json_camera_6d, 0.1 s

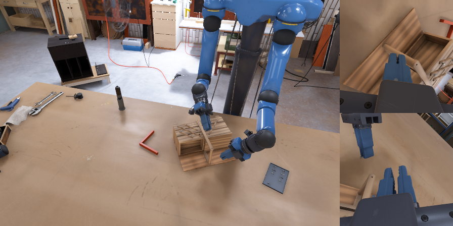R 182 71 991, 12 87 -47, -71 -26 -66, 10. L 258 206 977, -57 45 68, -66 -75 -7, 2. Base. Camera 948, -1 -75 -67
{"right": {"position": [0.182, 0.071, 0.991], "rotation": [0.698, -0.410, -0.587, -0.706, -0.257, -0.660], "gripper": 0.010}, "left": {"position": [0.258, 0.206, 0.977], "rotation": [-0.480, 0.492, -0.726, -0.663, -0.746, -0.067], "gripper": 0.002}, "base": [0.000, 0.000, 0.000]}

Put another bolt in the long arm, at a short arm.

{"right": {"position": [0.182, 0.071, 0.991], "rotation": [0.698, -0.410, -0.587, -0.706, -0.257, -0.660], "gripper": 0.010}, "left": {"position": [0.241, 0.190, 0.979], "rotation": [-0.392, 0.600, -0.697, -0.694, -0.691, -0.204], "gripper": 0.000}, "base": [0.000, 0.000, 0.000]}
